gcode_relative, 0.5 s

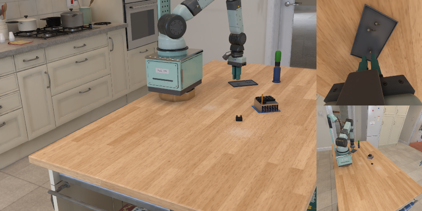R 217 318 48, 0 0 -100, 97 -26 0, 14. Camera 955 -1665 642, -51 79 -34, 85 53 -4

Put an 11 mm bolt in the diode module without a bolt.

G91 G1 X0.1 Y-1.3 Z-4.0 A0.0 B0.0 C-0.1 S14.0
